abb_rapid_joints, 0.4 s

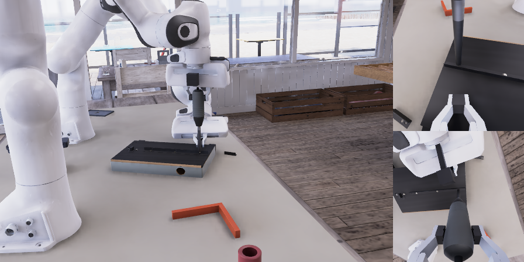R joints 17 1 15 134 1 44 -27, 495 -91 235, 1 3 -100, 85 -53 -1, 38. L joints 10 39 22 117 77 42 35, 511 -26 53, -19 -80 -57, -97 24 0, 0. Camera 260 -1189 486, 19 93 -31, 98 -21 -4
T_ROB_R: MoveAbsJ [16.7,0.7,14.7,133.6,1.2,44.4,-27.3], vmax, fine, tool0;
T_ROB_R: g_MoveTo 37.7;
T_ROB_L: MoveAbsJ [9.6,39.1,22.0,117.1,76.6,41.6,34.5], vmax, fine, tool0;
T_ROB_L: g_MoveTo 0.0;

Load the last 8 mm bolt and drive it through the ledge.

T_ROB_R: MoveAbsJ [16.7,0.8,14.7,133.7,1.1,44.1,-27.3], vmax, fine, tool0;
T_ROB_R: g_MoveTo 0.0;
T_ROB_L: MoveAbsJ [9.6,39.3,21.9,117.0,76.6,41.4,34.5], vmax, fine, tool0;
T_ROB_L: g_MoveTo 3.2;
